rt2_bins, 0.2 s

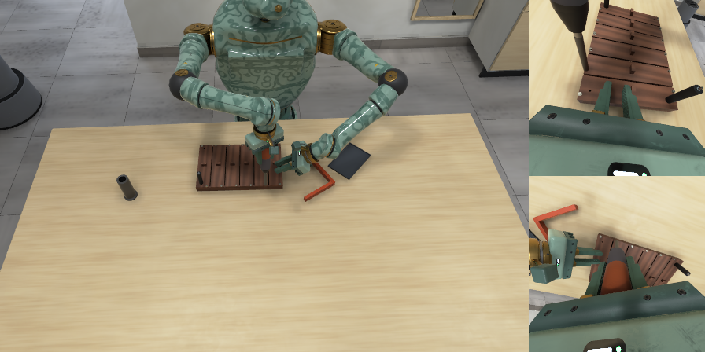R 579 -14 184, 0 0 -100, 51 -86 0, 34. L 519 35 50, -7 -79 -60, -100 8 0, 20. Base. Camera 1361 -21 1190, -58 0 -82, 2 100 -1

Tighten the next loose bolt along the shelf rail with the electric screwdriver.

0 128 128 128 128 128 128 255 128 128 128 128 128 128 208 128 128 128
